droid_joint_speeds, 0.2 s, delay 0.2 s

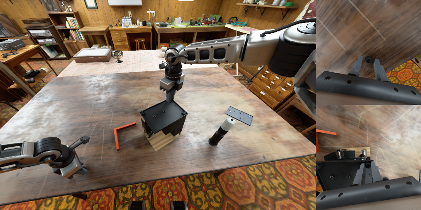R joints 101 15 -113 75 -74 74 11, 510 -62 209, 0 0 -100, 71 -71 0, 18. L joints 58 82 -106 123 -125 55 8, 247 344 21, 0 1 -100, -70 -71 0, 34. Torso joints 448. Base. Head 0 46. Camera 121 0 562, 70 0 -72, 0 -100 0

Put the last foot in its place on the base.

[0.00, 0.00, 0.00, 0.00, 0.00, 0.00, 0.00, 0.89, 0.00, 0.01, 0.00, 0.01, 0.00, 0.01, 0.00, 0.89, 0.000, 0.000, 0.000, 0.00, 0.00, 0.00]
